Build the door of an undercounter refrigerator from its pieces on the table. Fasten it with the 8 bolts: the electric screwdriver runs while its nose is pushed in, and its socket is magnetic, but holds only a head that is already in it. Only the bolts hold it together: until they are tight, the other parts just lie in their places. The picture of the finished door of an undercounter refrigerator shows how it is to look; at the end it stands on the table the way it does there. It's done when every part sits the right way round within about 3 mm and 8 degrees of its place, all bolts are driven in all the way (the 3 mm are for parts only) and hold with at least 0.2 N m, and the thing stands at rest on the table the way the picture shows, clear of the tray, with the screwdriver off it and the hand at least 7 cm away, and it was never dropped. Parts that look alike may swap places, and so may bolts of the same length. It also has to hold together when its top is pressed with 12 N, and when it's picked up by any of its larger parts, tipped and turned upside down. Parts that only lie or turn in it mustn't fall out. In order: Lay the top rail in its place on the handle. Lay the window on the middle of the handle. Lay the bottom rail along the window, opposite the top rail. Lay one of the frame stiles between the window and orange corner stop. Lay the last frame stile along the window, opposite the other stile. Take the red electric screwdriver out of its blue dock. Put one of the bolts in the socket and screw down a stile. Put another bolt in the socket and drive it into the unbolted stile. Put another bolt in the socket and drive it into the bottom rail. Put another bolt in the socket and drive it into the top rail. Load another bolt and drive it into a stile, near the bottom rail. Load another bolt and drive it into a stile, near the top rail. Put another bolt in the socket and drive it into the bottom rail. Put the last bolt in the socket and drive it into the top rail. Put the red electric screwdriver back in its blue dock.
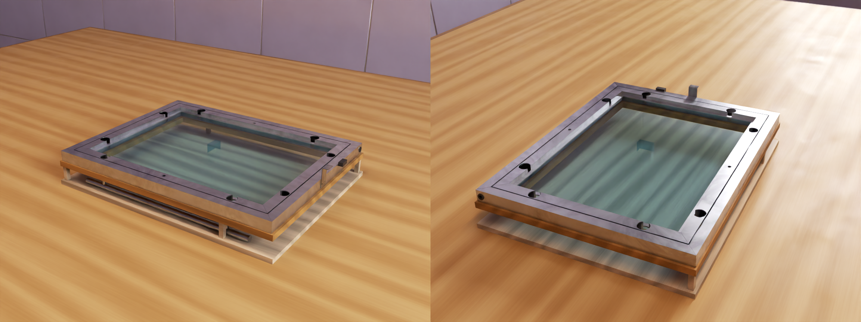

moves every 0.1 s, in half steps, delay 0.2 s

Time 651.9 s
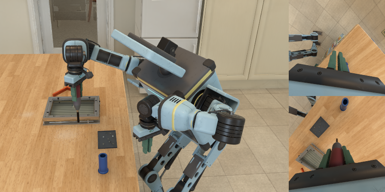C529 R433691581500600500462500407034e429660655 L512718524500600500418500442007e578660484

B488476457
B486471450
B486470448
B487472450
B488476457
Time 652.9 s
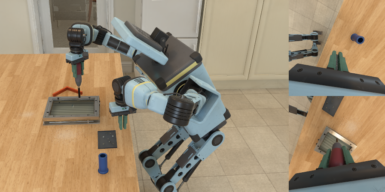C529 R423691641500600499439499421034e439660712 L485718564500600500406500466007e538659508

hold
hold
hold
hold
hold
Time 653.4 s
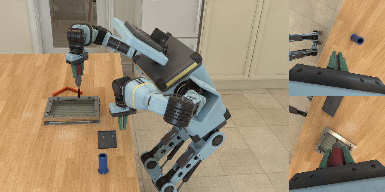C529 R423691640500600500439499420034e439660711 L485718563500600500406500466007e539660508

hold
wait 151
L499500502
L492500501
L482502504
L464506510
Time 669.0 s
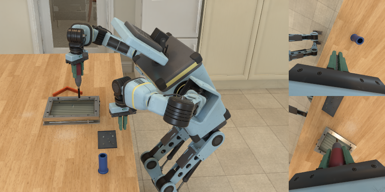C529 R423691640500600500439500420034e439660712 L485718563500600500406500466007e538659508

L448508515
L434512522
L428518530
L430528542
L439538552
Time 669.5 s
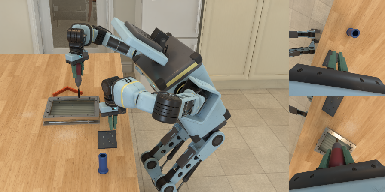C529 R423691640500600500439500420034e439660711 L472721567500600500406501466007e528659513

L452546562e432510548
L466552570
L484558573
L498562572
L507556563
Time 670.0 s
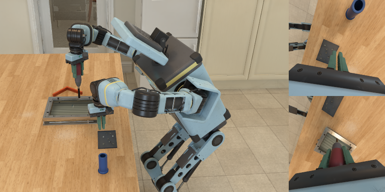C529 R423691640500600500439500420034e439659711 L458733584501600500406501466007e509662525

L513550555e470490545
L517548553500502500500e474432576
L518548549e477406604
L515546539e481424602
L514544528e486460580
